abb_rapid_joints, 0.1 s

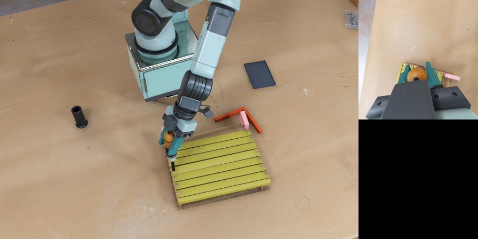R joints -45 45 -57 122 21 21 56, 431 -131 221, 15 -48 -86, -96 -27 -1, 39. Camera 1105 -281 1219, -60 17 -78, 33 94 -5
MoveAbsJ [-45.4,44.7,-57.3,122.3,21.2,21.2,55.6], vmax, fine, tool0;
g_MoveTo 39.0;

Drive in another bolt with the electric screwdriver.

MoveAbsJ [-45.0,45.2,-56.9,122.1,21.1,21.8,55.4], vmax, fine, tool0;
g_MoveTo 29.5;
